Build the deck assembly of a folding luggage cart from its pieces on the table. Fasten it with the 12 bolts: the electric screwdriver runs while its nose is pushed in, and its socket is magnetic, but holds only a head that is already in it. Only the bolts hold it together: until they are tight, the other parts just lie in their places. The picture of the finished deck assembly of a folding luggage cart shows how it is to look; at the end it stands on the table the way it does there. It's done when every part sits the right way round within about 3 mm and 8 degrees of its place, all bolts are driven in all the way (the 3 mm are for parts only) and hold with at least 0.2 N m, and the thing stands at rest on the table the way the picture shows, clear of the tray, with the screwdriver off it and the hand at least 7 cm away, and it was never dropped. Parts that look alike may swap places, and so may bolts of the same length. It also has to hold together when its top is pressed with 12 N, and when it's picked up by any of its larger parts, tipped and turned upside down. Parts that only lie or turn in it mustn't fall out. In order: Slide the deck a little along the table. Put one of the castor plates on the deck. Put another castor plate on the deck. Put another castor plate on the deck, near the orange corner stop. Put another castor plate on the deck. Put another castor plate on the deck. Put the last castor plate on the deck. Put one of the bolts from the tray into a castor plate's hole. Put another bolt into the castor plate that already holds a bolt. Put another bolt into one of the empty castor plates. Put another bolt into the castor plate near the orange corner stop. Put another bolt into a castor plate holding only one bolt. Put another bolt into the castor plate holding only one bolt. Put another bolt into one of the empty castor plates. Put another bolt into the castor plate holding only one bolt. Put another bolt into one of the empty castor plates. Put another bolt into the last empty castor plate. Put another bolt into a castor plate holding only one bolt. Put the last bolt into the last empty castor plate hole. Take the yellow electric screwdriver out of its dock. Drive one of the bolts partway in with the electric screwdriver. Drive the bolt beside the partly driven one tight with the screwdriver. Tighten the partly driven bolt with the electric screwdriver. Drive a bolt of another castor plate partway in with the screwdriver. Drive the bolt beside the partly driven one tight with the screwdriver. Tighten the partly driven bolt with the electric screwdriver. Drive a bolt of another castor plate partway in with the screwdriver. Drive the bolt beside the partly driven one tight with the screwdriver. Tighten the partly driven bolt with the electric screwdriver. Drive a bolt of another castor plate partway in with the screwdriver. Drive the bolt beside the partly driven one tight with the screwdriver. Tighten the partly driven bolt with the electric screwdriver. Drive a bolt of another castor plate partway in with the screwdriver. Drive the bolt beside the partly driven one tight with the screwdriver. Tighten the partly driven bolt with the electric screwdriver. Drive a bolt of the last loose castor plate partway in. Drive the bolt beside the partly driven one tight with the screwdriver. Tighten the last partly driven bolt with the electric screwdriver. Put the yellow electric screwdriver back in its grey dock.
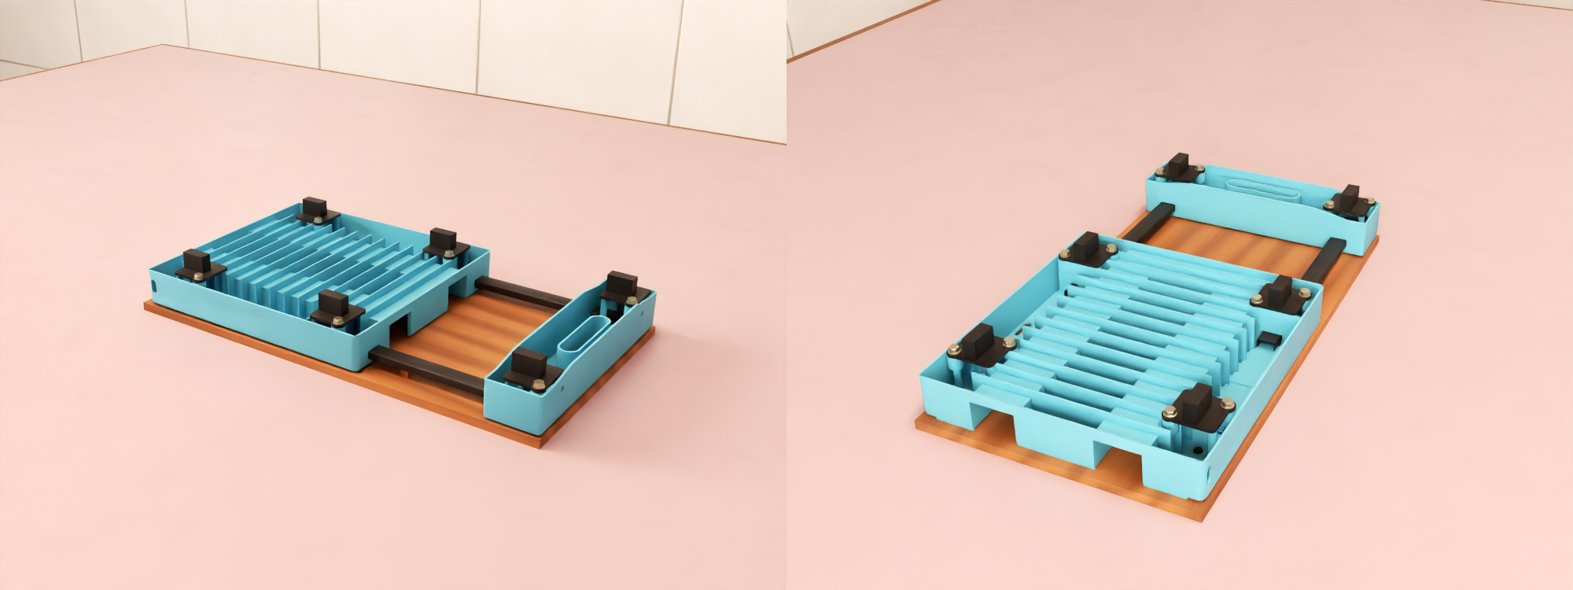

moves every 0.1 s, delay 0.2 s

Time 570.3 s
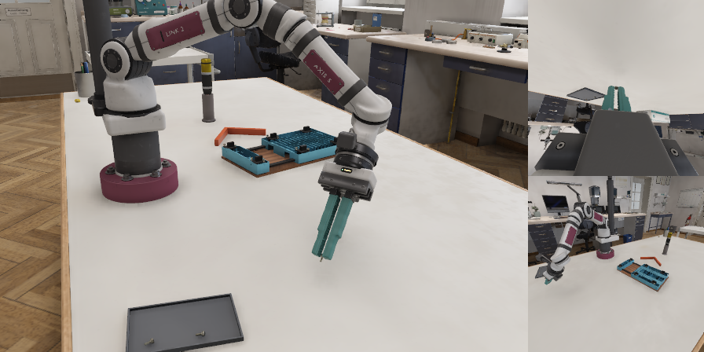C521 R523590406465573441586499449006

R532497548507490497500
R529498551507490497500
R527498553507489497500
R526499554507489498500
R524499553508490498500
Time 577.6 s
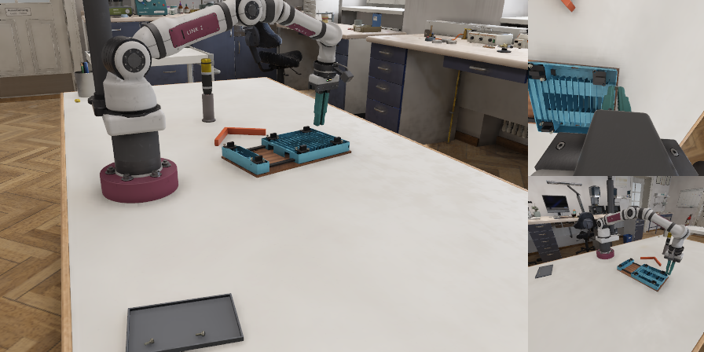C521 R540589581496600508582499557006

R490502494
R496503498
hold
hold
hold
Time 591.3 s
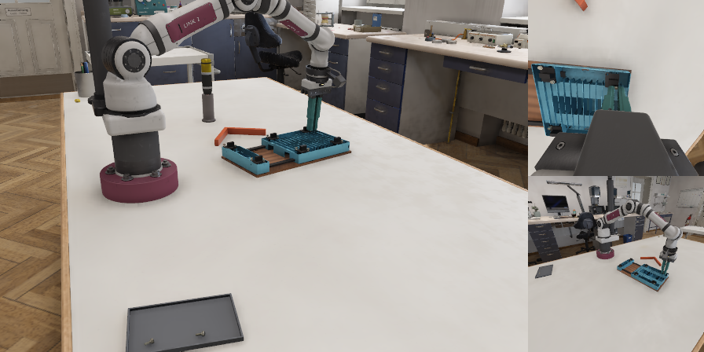C521 R535591578496600508582499557006

R500501500
R500501500
R500501500
R500501500
R500501500
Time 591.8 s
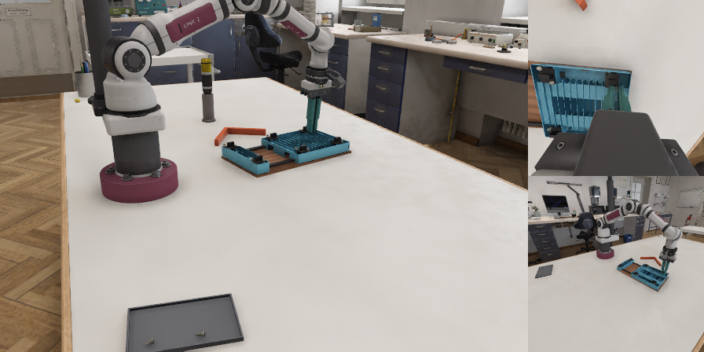C521 R535592578496600508582499557006

hold
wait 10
R501500500
hold
R501501500
hold
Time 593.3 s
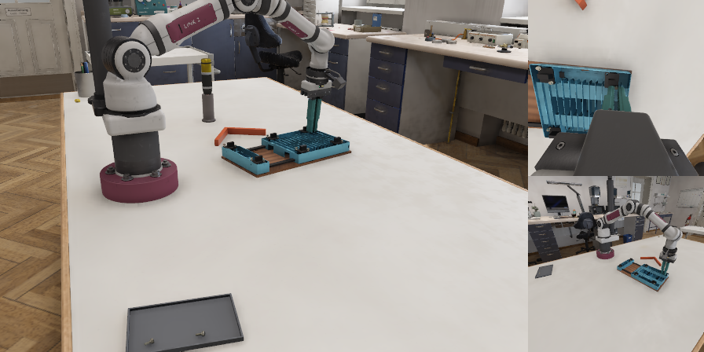C521 R535592578495600508582499557006

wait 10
R500500501
R500501502
hold
hold
hold
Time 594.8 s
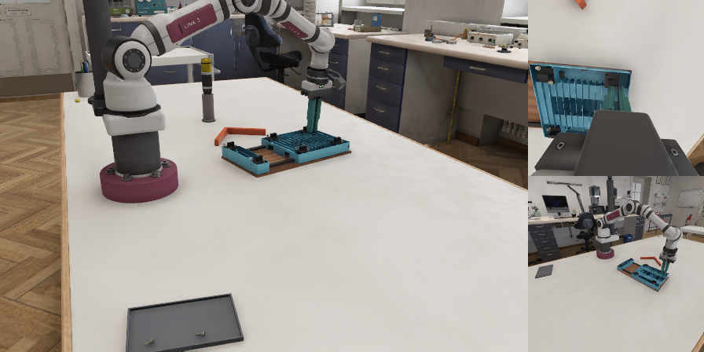C521 R535592578495600508582500557006

hold
hold
hold
hold
hold
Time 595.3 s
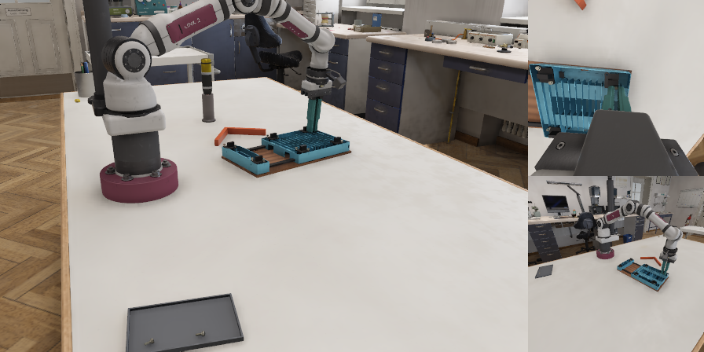C521 R535592578495600508582500557006

hold
hold
hold
hold
R501501500
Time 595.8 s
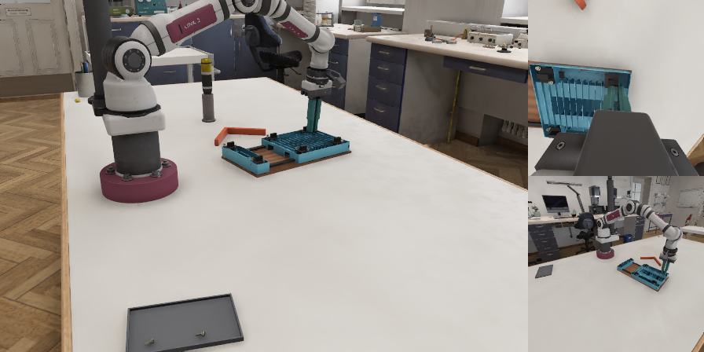C521 R535592579495600508582500557006

hold
hold
hold
hold
hold
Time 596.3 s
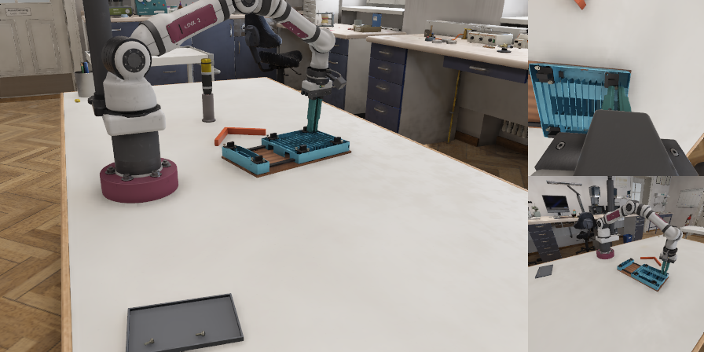C521 R535592578495600508582499557006

hold
hold
hold
hold
hold
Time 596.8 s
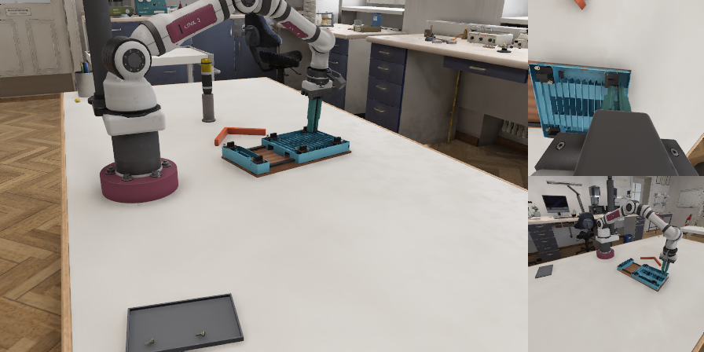C521 R535592578495600508582499557006

hold
hold
hold
R500501499
hold
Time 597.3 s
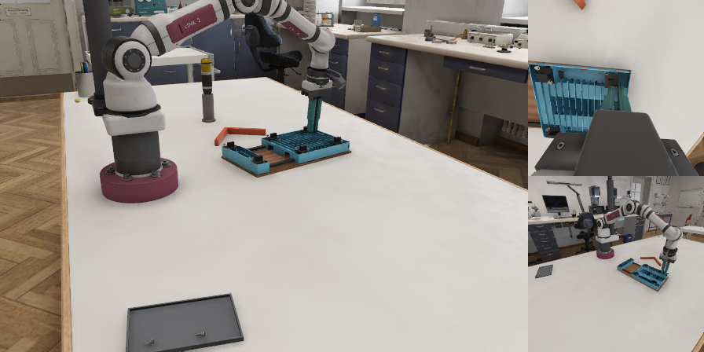C521 R535592579496600508582499557006

R500501498
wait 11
R499501500
hold
R498501501
hold
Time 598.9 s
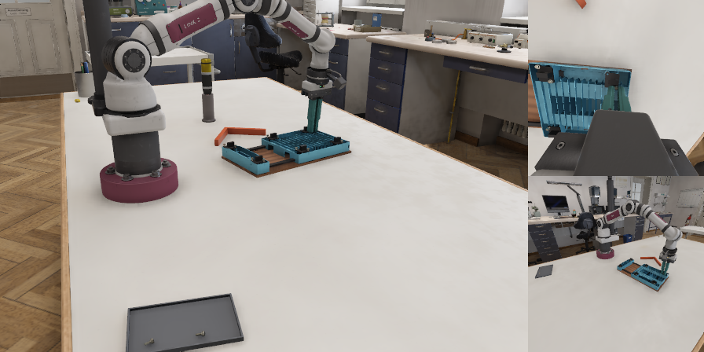C521 R535592578496600508582499557006

hold
hold
hold
hold
hold
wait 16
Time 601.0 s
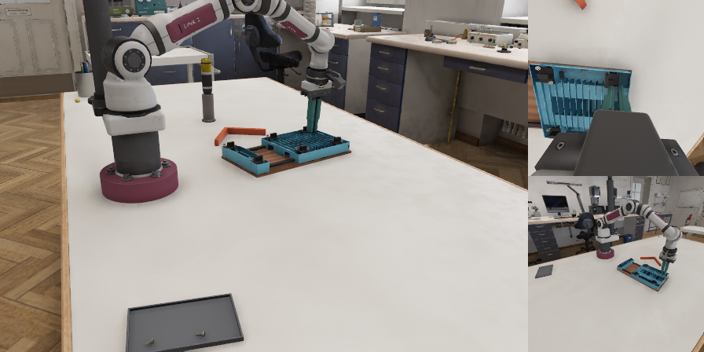C521 R535593578496600508582499557006

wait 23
R500499499500500500505
hold
hold
hold
hold
R500496500
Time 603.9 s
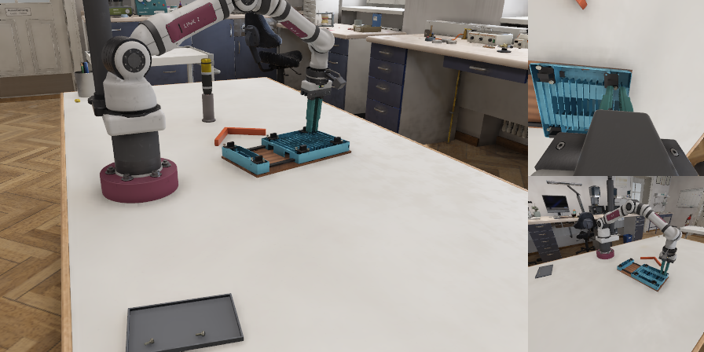C521 R535592578496600508582499557011

R500490500
R498488493499502499500
R495491482497504498505
R492495468494508497500
R489498454492511496500
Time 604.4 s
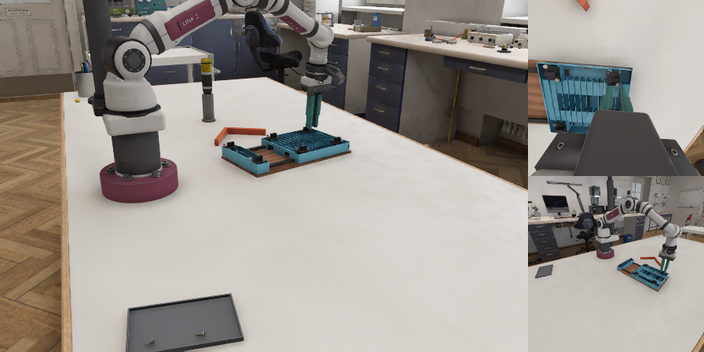C521 R534589576497600507583499555011

R486499446491513496500
R484499443491513497500
R483499443491513497500
R483500442490513497503
R482500443490513498500
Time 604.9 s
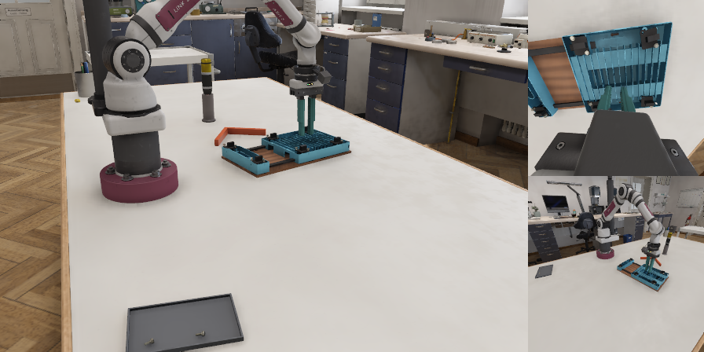C521 R528588551504600495593498537016

R482500443489514499505
R482499443489514499500
R482499443489514499500
R482500443489513500500
R482500444489513500503
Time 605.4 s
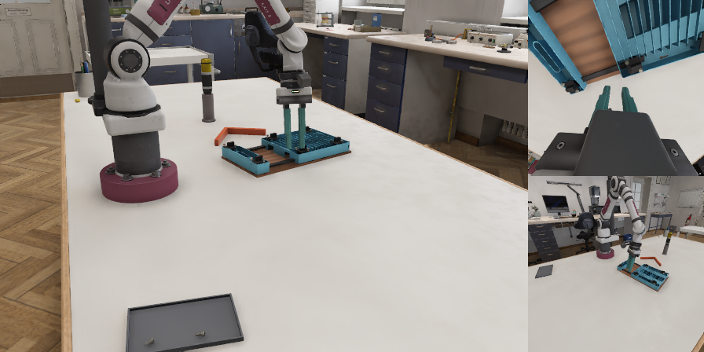C521 R518587521504597478599499514021

R482499443489514500500
R482500443489514501500
R482500444490514501500
R481501444490513501503
R481501444490514502500
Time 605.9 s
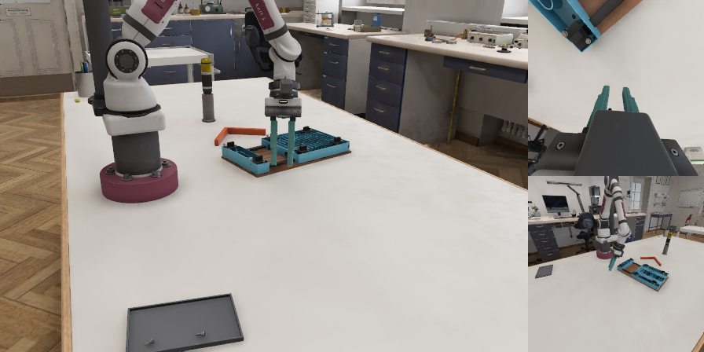C521 R509588492496592462599500489024

R480501444489514503500
R480502445490514503500
R480502445490513503500
R481502445490513503500
R481503445491514504500
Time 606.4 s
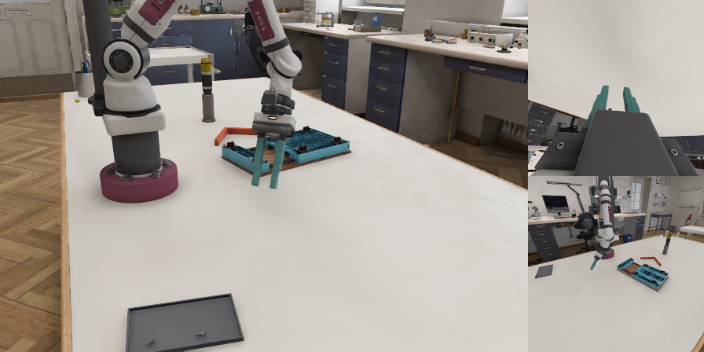C521 R498588463482585451594500465027

R480504444491514504500
R480504445491514504500
R480503446492514504500
R481503446492513505500
R481504446492513505500
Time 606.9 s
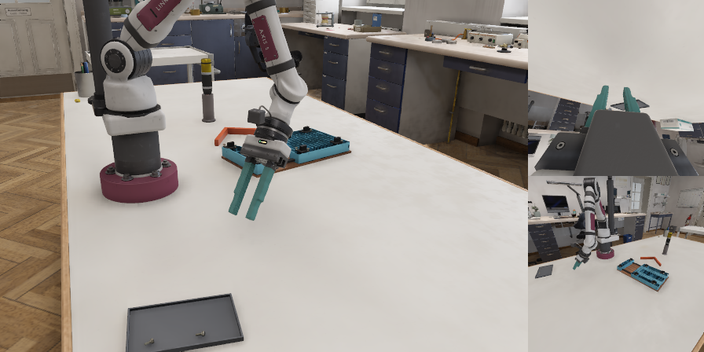C521 R488590435463576447582500443027

R481503447492513506500
R480503447493514506500
R480503447493514506500
R480504446494513506500
R480504446494513506500
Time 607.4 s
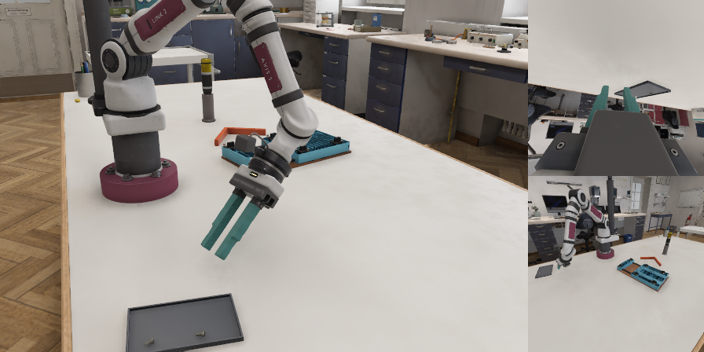C521 R478592408443566452565501424027

R481504447494513507500
R481504448495513507500
R482504451495511507500
R484503455496510506500
R488502468495507508500
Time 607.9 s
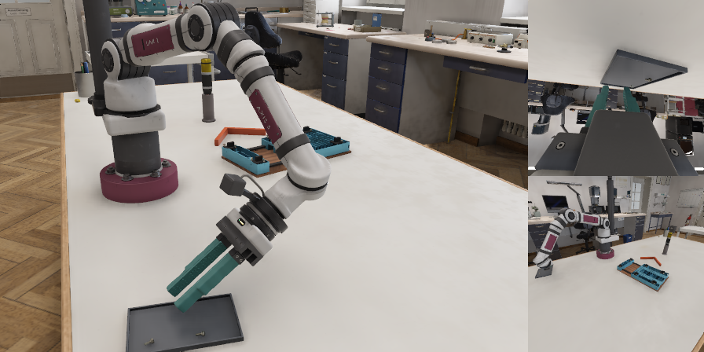C521 R467594381425555464544501410027

R493502482494503512500
R497502493495500511500
R499502498497500506500
hold
hold
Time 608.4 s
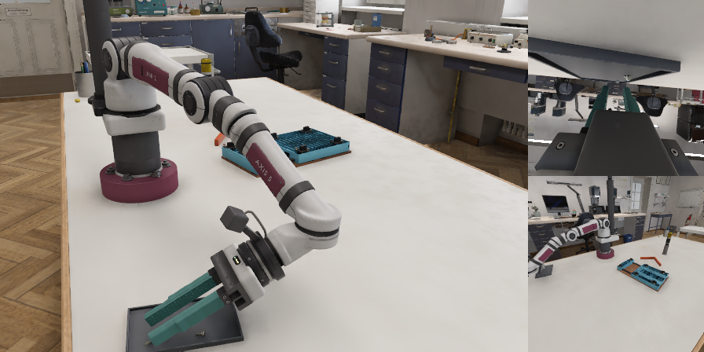C521 R463595370415542468535500406027

hold
hold
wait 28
R500502500500499500495
R499505499500498500500
R498507499500498500500
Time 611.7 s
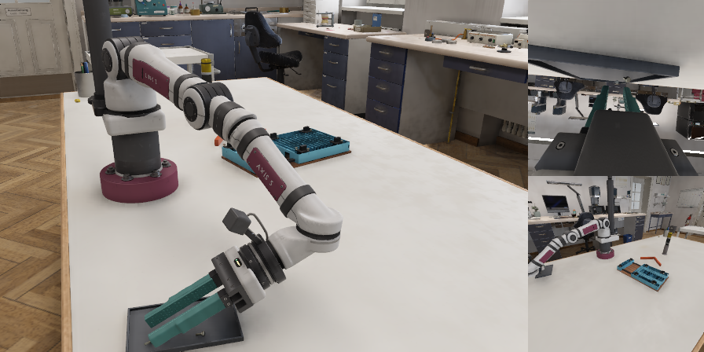C521 R463595369414540468535500406027

R498506499500499500495
R499504499500500500495
R500503499500500500495
R499503500500500500495
R499503501500500500495
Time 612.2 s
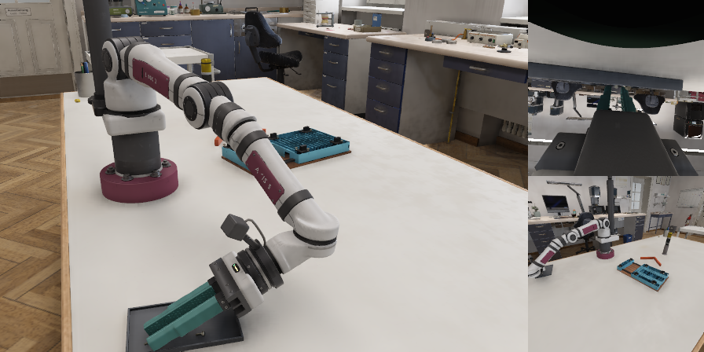C521 R462598369415539466537500407017

hold
R499503503502501499497
R499503503502501499500
hold
R499501500501500500497
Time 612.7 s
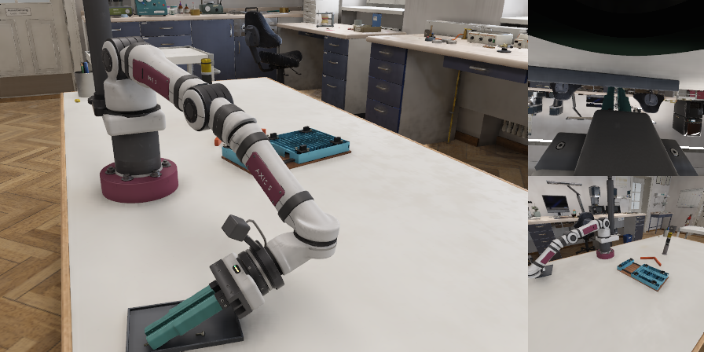C521 R463598368415539465538499407006

R499501500
hold
R500501500500500500504
hold
hold
